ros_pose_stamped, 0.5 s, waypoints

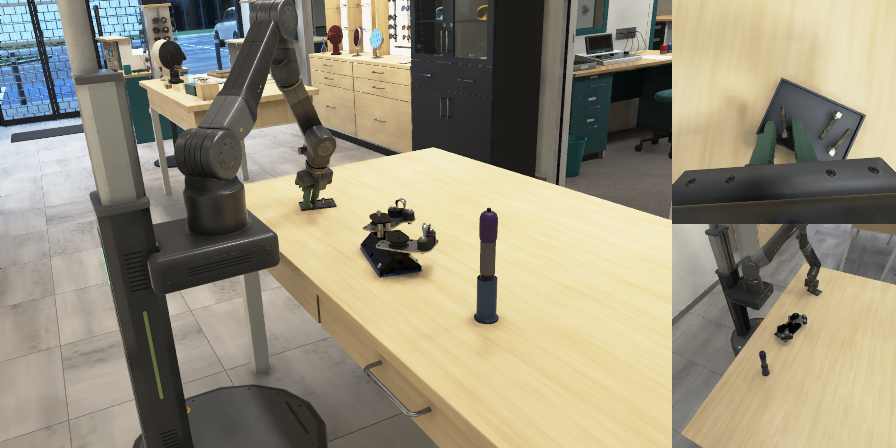R 431 308 20, -8 37 -92, 98 22 0, 19. Base. Camera -254 -1373 619, 39 85 -35, 90 -44 -7
pose: {position: {x: 0.4311, y: 0.3083, z: 0.0200}, orientation: {x: -0.612, y: -0.767, z: -0.122, w: 0.151}}
gripper: {position: 0.0195}
base: {forward: 0.0000, left: 0.0000, turn_left: 0.000}

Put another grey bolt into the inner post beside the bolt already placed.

pose: {position: {x: 0.4312, y: 0.3089, z: 0.0250}, orientation: {x: -0.612, y: -0.767, z: -0.122, w: 0.151}}
gripper: {position: 0.0005}
